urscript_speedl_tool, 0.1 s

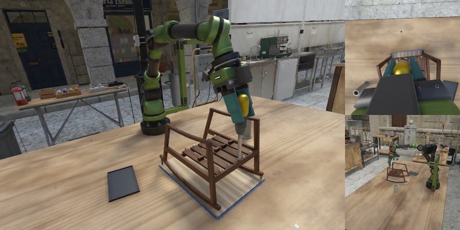R 164 170 418, 24 93 -29, -78 1 -62, 39. Camera 416, -3 35 94, 100 9 0

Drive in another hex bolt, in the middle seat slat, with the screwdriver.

speedl(in_tool([0.000, 0.000, 0.000, 0.00, 0.00, 0.00]), a=5)
rq_move(177)
